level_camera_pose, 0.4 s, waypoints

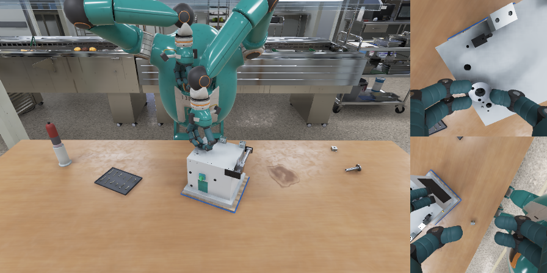R -70 297 806, 0 100 0, -44 0 90, 39, tips 0 -29 129, 12 28 131, -12 27 131. L -12 447 638, 1 100 -6, 59 -5 -80, 21, tips 0 22 129, 12 -16 130, -12 -16 131. Base. Camera 607, 0 54 84, 100 0 0
R482574451500600500456500590039t500500500i500500500m500500500 L497612409501600494559495420021t500500500i500500500m500500500 B500500500

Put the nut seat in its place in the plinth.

Rt500500501 L497613409501600493559494420006t500494497i500506496m500504499
